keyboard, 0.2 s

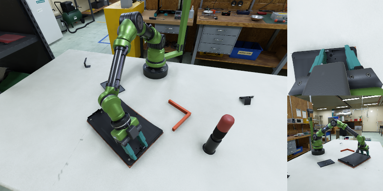R -32 507 238, 40 85 -34, -64 -1 -77, 53. Camera 542, -2 69 73, 100 2 0

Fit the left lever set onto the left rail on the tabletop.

> z15
